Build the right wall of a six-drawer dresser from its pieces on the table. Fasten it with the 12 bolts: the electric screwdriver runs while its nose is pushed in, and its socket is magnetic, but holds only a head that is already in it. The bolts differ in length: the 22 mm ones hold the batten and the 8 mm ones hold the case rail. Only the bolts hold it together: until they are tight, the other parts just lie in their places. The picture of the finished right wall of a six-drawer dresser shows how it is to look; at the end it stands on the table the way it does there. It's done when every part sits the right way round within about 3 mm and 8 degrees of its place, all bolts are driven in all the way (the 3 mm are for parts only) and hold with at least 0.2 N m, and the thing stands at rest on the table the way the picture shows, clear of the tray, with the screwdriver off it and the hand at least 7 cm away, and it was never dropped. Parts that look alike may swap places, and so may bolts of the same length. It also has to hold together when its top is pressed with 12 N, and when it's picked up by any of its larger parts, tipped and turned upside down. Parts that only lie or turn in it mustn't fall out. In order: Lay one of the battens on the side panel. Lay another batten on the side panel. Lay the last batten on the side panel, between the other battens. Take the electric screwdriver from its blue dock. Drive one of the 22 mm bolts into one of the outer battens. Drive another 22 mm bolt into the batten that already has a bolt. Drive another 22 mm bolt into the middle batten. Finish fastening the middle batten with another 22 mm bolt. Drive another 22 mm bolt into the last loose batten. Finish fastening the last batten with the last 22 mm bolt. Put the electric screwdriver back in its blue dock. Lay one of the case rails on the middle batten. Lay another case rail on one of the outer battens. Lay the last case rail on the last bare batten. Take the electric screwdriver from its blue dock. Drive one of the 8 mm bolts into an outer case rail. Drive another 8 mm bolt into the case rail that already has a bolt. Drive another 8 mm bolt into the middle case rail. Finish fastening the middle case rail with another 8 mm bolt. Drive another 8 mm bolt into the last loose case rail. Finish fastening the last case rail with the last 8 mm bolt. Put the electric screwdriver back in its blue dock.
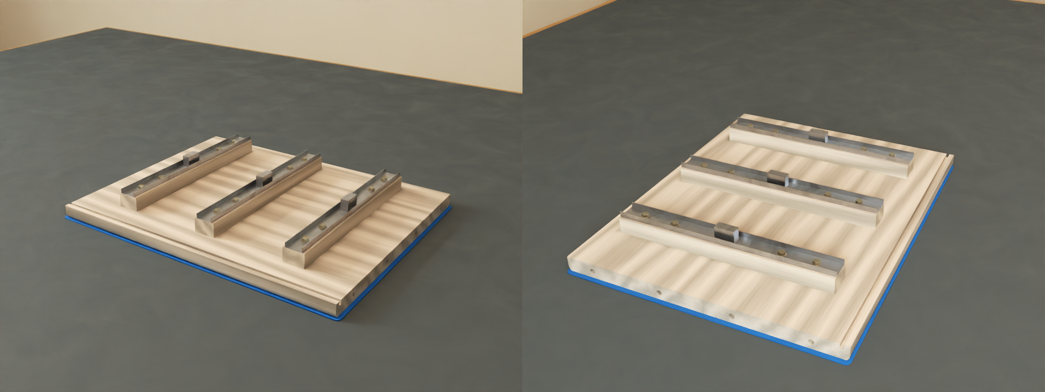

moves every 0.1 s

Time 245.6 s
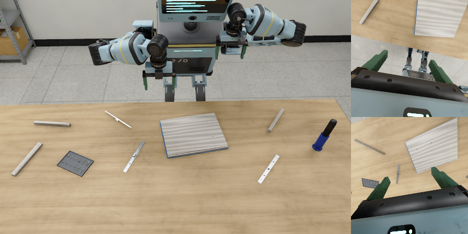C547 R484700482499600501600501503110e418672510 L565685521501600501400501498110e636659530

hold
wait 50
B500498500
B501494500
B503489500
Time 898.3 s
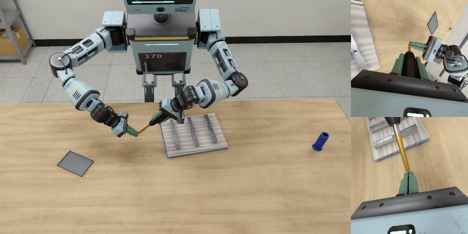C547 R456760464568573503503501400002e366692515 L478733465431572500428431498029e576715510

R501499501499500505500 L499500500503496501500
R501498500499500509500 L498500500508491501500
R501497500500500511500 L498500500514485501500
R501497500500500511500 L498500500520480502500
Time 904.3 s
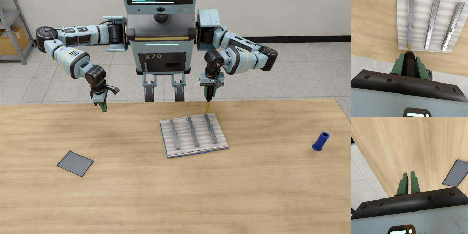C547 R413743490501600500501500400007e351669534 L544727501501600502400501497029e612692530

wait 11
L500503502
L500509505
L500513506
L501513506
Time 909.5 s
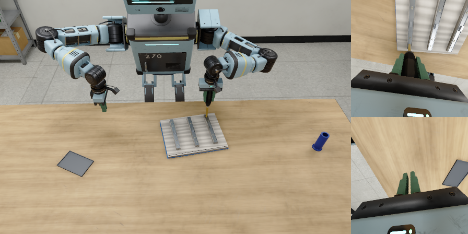C547 R413743490501600500501500400007e351669534 L544737504501600502400501497029e614697533

hold
hold
hold
hold
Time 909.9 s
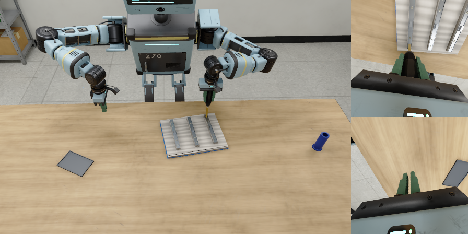C547 R413743490501600500501500400007e351669534 L544737504501600502400501497029e614697533

Le496518499
L501503501
hold
hold
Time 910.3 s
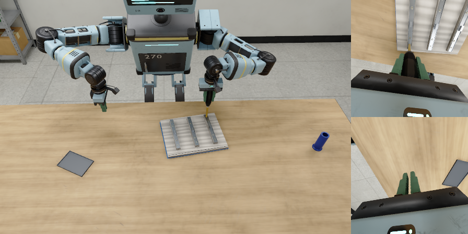C547 R413743490501600500501500400007e351669534 L544738504500600501400500497029e613701533

L500503500501500499500
hold
hold
hold
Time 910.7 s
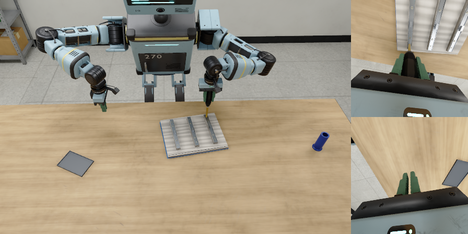C547 R413743490501600500501500400007e351669534 L544738504501600502400501497029e613701533

L501503501
hold
hold
hold
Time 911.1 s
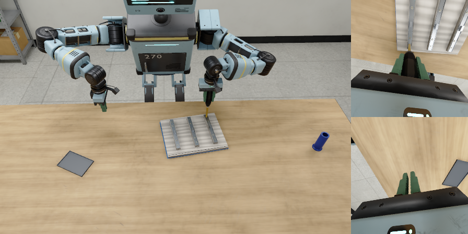C547 R413743490501600500501500400007e351669534 L544738504501600502400501497029e613701533

hold
hold
L501504501
hold
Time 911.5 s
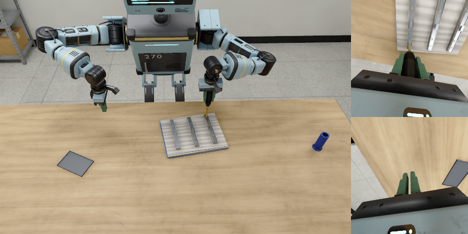C547 R413743490501600500501500400007e351669534 L544738504501600502400501497029e613701533

hold
hold
hold
hold
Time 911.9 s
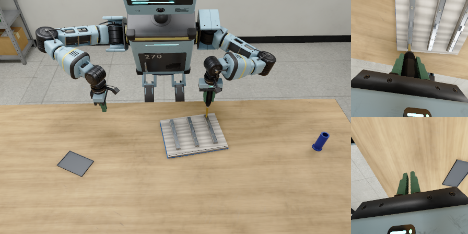C547 R413743490501600500501500400007e351669534 L544738504501600501400501497029e613701533

hold
hold
hold
hold
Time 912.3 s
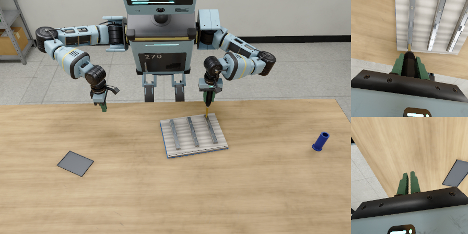C547 R413743490501600500501500400007e351669534 L544738504501600501400501497029e613701533

hold
hold
hold
L501504500
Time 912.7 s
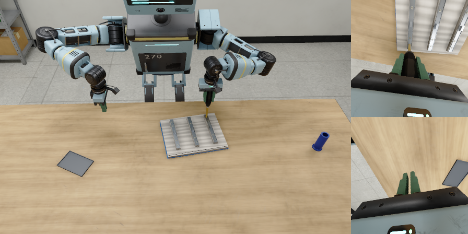C547 R413743490501600500501500400007e351669534 L544738504501600501400501497029e613701533

hold
L501503501
hold
hold
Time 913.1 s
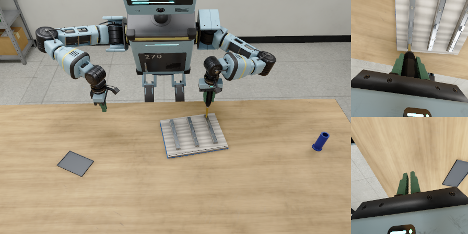C547 R413743490501600500501500400007e351669534 L544738504501600502400501497029e613701533

hold
hold
hold
hold
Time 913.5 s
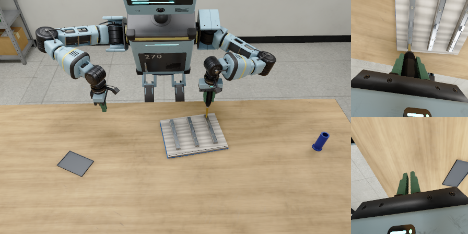C547 R413743490501600500501500400007e351669534 L544738504501600501400501497029e613701533

hold
hold
hold
hold
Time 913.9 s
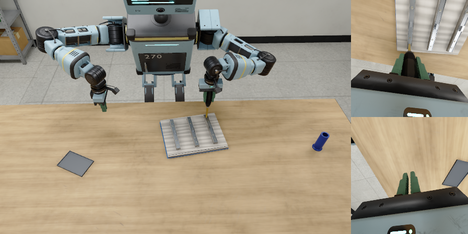C547 R413743490501600500501500400007e351669534 L544738504501600502400501497029e613701533

hold
hold
hold
hold
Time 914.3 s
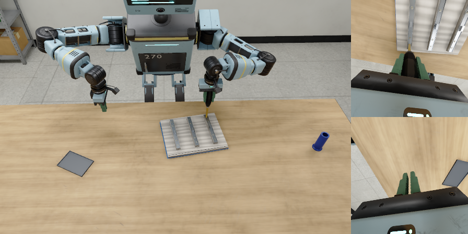C547 R413743490501600500501500400007e351669534 L544738504501600502400501497029e613701533

hold
hold
hold
hold
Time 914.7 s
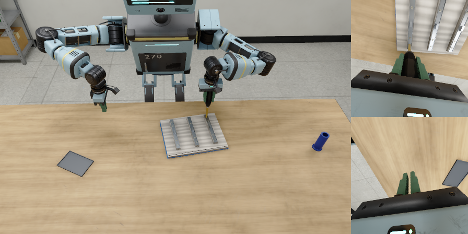C547 R413743490501600500501500400007e351669534 L544738504501600502400501497029e613701533

hold
hold
hold
hold
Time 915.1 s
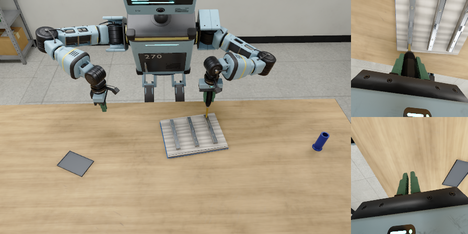C547 R413743490501600500501500400007e351669534 L544738504501600502400501497029e613701533

hold
hold
hold
hold
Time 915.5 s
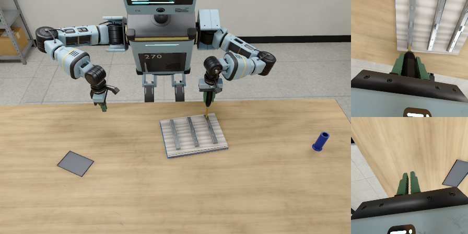C547 R413743490501600500501500400007e351669534 L544738504501600502400501497029e613701533

hold
hold
hold
hold
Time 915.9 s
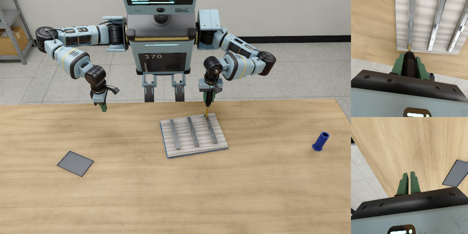C547 R413743490501600500501500400007e351669534 L544738504501600502400501497029e613701533

hold
hold
hold
hold
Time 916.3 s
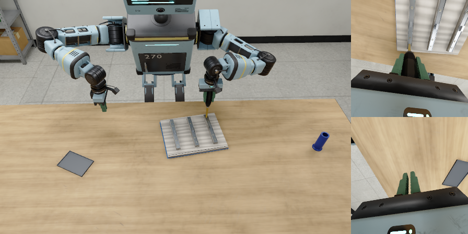C547 R413743490501600500501500400007e351669534 L544738504501600502400501497029e613701533

hold
hold
hold
hold
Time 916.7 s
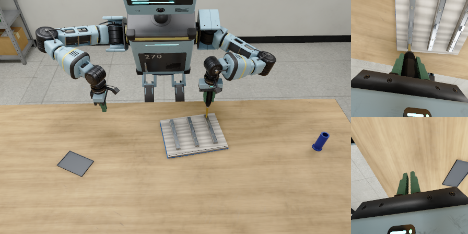C547 R413743490501600500501500400007e351669534 L544738504501600502400501497029e613701533

hold
hold
hold
hold
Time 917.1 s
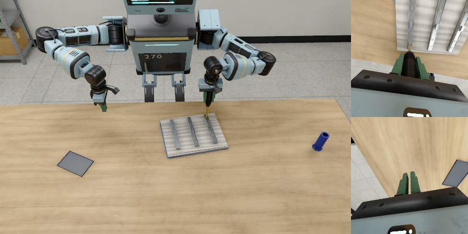C547 R413743490501600500501500400007e351669534 L544738504501600502400501497029e613701533

hold
hold
hold
hold
